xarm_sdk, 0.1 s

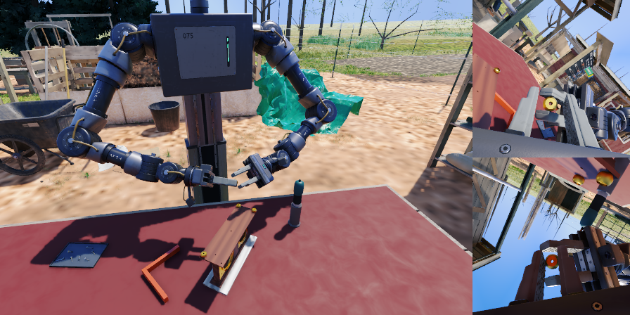R 449 -9 235, 45 89 -9, -71 30 -64, 17. L 449 10 243, 45 -89 9, -71 -30 64, 32. Base. Camera 1040 -177 665, -84 26 -48, 30 95 -2
right.set_servo_cartesian([449.2, -8.6, 234.6, -98.0, 49.8, -33.3])
right.set_gripper_position(129)
left.set_servo_cartesian([449.1, 10.4, 243.0, 82.2, -49.7, 32.9])
left.set_gripper_position(244)
base.move(0.0, 0.0, 0.0)

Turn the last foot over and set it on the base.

right.set_servo_cartesian([448.6, -12.0, 233.0, -98.0, 49.8, -33.3])
right.set_gripper_position(0)
left.set_servo_cartesian([449.5, 15.2, 245.4, 82.2, -49.7, 33.0])
base.move(-0.1, 0.0, 0.0)
